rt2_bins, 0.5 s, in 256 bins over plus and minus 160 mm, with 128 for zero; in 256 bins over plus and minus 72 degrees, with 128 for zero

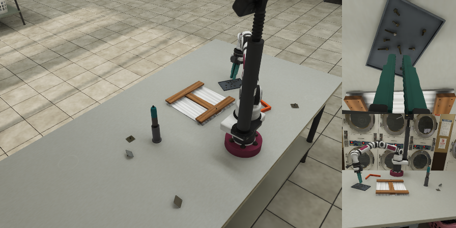R 328 -408 56, 5 20 -98, -97 24 0, 10. Camera -442 906 975, 55 -55 -62, -73 -68 -5

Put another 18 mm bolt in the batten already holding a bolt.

0 128 126 103 128 128 129 213
